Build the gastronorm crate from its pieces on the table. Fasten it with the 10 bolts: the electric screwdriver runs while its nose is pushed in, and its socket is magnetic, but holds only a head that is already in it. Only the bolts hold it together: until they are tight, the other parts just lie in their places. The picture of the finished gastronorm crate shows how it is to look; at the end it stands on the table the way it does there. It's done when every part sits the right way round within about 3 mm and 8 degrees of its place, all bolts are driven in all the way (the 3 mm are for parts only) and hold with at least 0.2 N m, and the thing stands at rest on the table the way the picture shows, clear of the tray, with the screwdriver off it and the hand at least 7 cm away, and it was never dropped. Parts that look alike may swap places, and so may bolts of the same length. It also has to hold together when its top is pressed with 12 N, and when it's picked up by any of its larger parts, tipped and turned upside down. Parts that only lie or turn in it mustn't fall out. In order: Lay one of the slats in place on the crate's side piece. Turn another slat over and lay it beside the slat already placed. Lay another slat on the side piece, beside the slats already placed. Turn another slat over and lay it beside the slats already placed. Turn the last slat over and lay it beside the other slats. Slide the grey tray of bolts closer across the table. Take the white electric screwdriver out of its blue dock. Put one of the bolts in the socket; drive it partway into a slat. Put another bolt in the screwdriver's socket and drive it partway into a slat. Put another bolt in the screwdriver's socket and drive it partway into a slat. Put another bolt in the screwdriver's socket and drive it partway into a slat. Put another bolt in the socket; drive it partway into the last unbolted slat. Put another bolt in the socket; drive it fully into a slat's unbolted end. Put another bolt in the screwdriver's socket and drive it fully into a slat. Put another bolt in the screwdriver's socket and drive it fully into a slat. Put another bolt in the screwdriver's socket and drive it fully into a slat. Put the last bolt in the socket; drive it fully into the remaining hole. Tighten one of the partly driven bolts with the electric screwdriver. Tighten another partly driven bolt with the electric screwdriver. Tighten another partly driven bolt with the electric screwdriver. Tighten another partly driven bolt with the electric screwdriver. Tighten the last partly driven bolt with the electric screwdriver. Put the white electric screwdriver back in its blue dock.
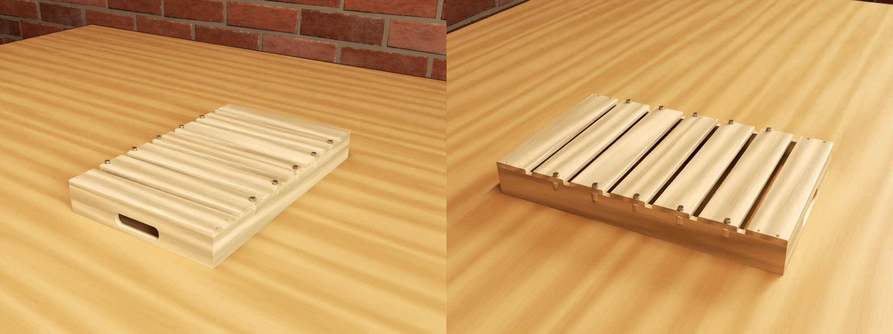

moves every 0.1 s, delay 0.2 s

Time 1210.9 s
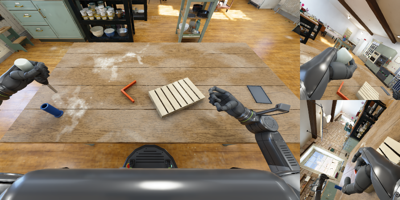C558 R568587308402480495494502600030t516516607i516578607m506544574r490540566l479539559e613603209 L402562324598512518514529405000t535437603i520463569m505465569r491469564l479470562e380596225 E500553

L458493495497485490500
L460497495498485489500l499489486
L466501496498487490500
L473506497499489491500m500489490e507505488
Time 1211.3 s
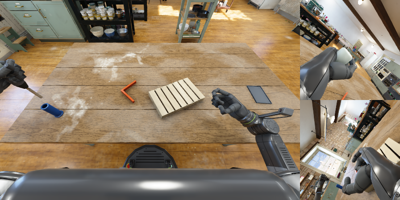C558 R566588308403478494494500600030t516516607i516578607m506544574r490540566l479539559e608605209 L381559324593498538537521410000t535437603i520463569m505465569r491469564l479470562e379598221 E500553

L483508499499492494500
L492511500r498488490
L498509500
L500507501
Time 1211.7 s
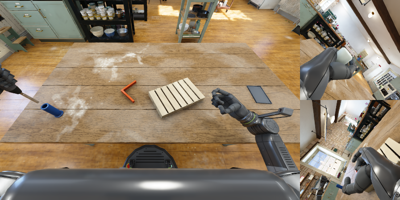C558 R566588308403478494494500600030t516516607i516578607m506544574r490540566l479539559e608605209 L373562323587489549550515415000t535437603i520463569m505465569r491469564l478470562e381600218 E500553

L501504501
hold
hold
hold
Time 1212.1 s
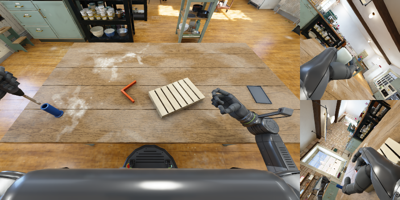C558 R566588308403478494494500600030t516516607i516578607m506544574r490540566l479539559e608605209 L372565323587489549550515415000t535437603i520463569m505465569r491469564l478470562e382601218 E500553

L501498501499500500500
Ll500489485
Lm500489491r499488489
hold
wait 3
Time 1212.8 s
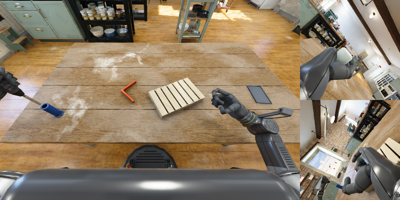C558 R566588308403478494494500600030t516516607i516578607m506544574r490540566l479539559e608605209 L372564323587489549550515415000t535437603i520463569m505465569r491469564l478470562e382601218 E500553

hold
Ll499489485
hold
hold
Lm500489490
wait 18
Lm499489490
hold
hold
hold
L502500501
L502503501
L502508502499500502500
L502515502
L502523502
L501531501
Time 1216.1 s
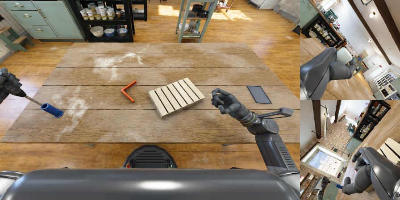C558 R566588308403478494494500600030t516516607i516578607m506544574r490540566l479539559e608605209 L373568324587490549550515414000t535437603i520463569m505465569r491469564l478470562e384603218 E500553

L501533501499500501500l500489484
L500532500
L501527500m500489491
L501519501
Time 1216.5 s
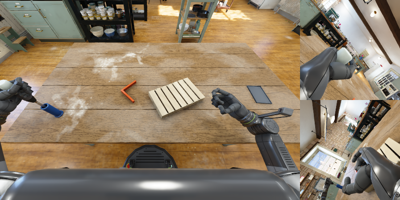C558 R566588308403478494494500600030t516516607i516578607m506544574r490540566l479539559e608605209 L373581323587490549550514414000t535437603i520463569m505465569r491469564l479470562e389608219 E500553

L501512502
L502507502
L502504501e500500498
hold
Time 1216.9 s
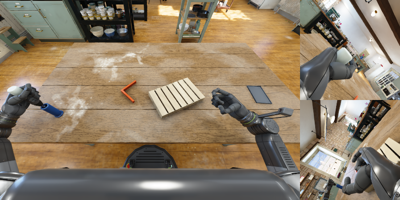C558 R566588308403478494494500600030t516516607i516578607m506544574r490540566l479539559e608605209 L373588324587490549550514414000t535437603i520463569m505465569r491469564l479470562e391610220 E500553

hold
hold
Ll499489485
hold
hold
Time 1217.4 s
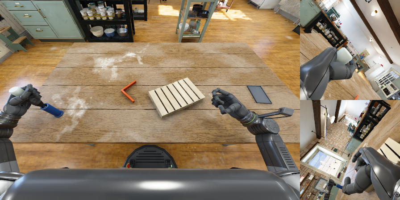C558 R569587307403478494493500600030t516516607i516578607m506544574r490540566l479539559e612604209 L376588321586490549550514415000t535437603i520463569m505465569r491469564l478470562e394610217 E500553

L501500501
L501502501
L501503501l500489485
L501503501r498488490
L501503502
L502504502
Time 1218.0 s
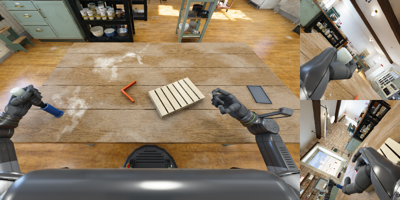C558 R569587307403478494493500600030t516516607i516578607m506544574r490540566l479539559e612604209 L376589321586490549550514415000t535437603i520463569m505465569r491469564l479470562e395610218 E500553

L502504502
L501504501m500489490
L500504500
L500504500
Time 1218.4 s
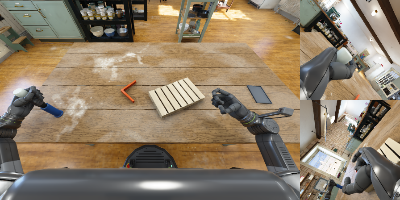C558 R569587307403478494493500600030t516516607i516578607m506544574r490540566l479539559e612604209 L376592321586490549550514415000t535437603i520463569m505465569r491469564l479470562e396611218 E500553

L501503501
L501502501
L500501501
hold
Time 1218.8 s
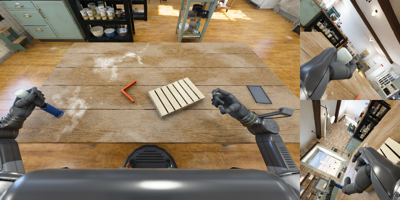C558 R569587307403478494493500600030t516516607i516578607m506544574r490540566l479539559e612604209 L376593321586490549550514415000t535437603i520463569m506465569r491469564l479470562e396612218 E500553

L500499501
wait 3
Lr499488489
hold
L500500501500500500500i501495495m500496496r499495495l499493493
Lt499501502i500499502m500496497
Lt498513512i500500525m500498509r499498501l500497497
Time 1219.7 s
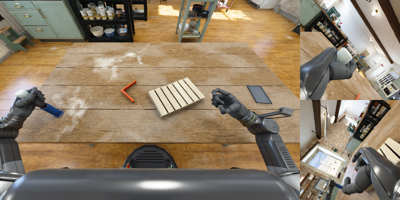C558 R569587307403478494493500600030t516516607i516578607m506544574r490540566l479539559e612604209 L376593321586490549550514415000t535437603i520463569m506465569r491469564l479470562e396612218 E500553

Lt495538523i501478550m499479541r499492529l500498511
Lt489561519i502441552m499453553r497464552l498483535
Lt486555510i502437533m499434544r495430551l494447543
Lt487540499i500455506r498439529l492433527
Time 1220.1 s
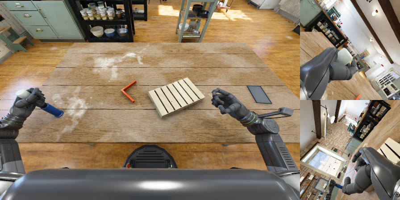C558 R569587307403478494493500600030t516516607i516578607m506544574r490540566l479539559e611604209 L376593321586490550551514415000t533459621i521457608m505459595r490467581l477469570e396612219 E500553

Lt489521496i499480496m500478502r500463506l495447506
Lm500489498r501486498l500473493
Lm500494499r500490498l502489495
L500499501
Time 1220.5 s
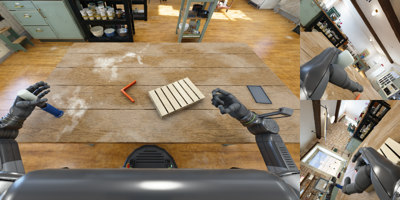C558 R569587307403478494493500600030t516516607i516578607m506544574r490540566l479539559e612604209 L376593321586491549550514415094t517509624i521401626m504400626r487402623l470403606e396612218 E500553

L498499500
L494499497
L489500494
L481500490
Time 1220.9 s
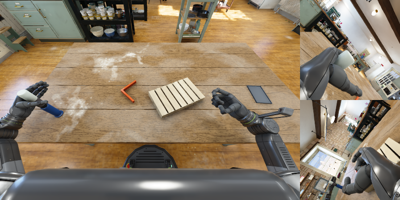C558 R569587307403478494493500600030t516516607i516578607m506544574r490540566l479539559e612604209 L375593321586490549550514415096t515512623i521399626m504394625r487393621l472396602e396611219 E500553

L473498486
L465497482
L459495478
L457494477
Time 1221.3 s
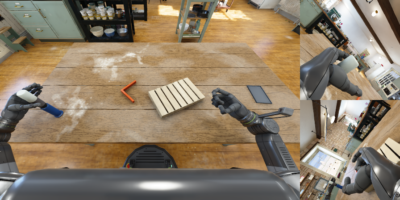C558 R569587307403478494493500600030t516516607i516578607m506544574r490540566l479539559e611604209 L366593316586490550550514415096t515512623i521399626m504394625r487393621l472396602e392608219 E500553

L459494477
L466495480e482481505
L476497486
L486498492
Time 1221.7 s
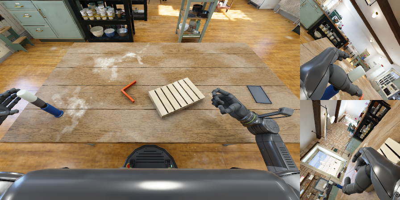C558 R569587307403478494493500600030t516516607i516578607m506544574r490540566l479539559e612604209 L349591306586490550551514415096t515512623i521399626m504394625r487393621l472396602e384601221 E500553

L495498497
hold
hold
hold
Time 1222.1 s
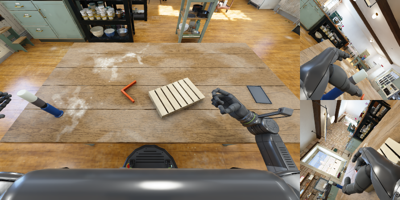C558 R566588308403478494494500600030t516516607i516578607m506544574r490540566l479539559e608605209 L341591305587490549550514414096t515512623i521399626m504394625r487393621l472396602e379599225 E500553

hold
hold
hold
hold
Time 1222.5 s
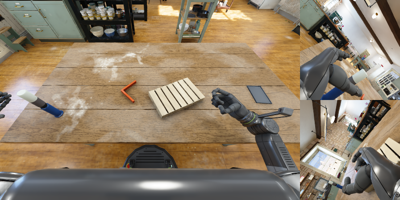C558 R566588308403478494494500600030t516516607i516578607m506544574r490540566l479539559e608605209 L341591305587490549550514414096t515512623i521399626m504394625r487393621l472396602e379599224 E500553

hold
hold
hold
hold
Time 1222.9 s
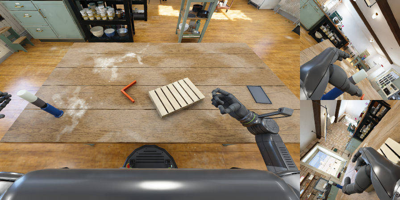C558 R566588308403478494494500600030t516516607i516578607m506544574r490540566l479539559e608605209 L341591305587490549550514414096t515512623i521399626m504394625r487393621l472396602e379599224 E500553

done
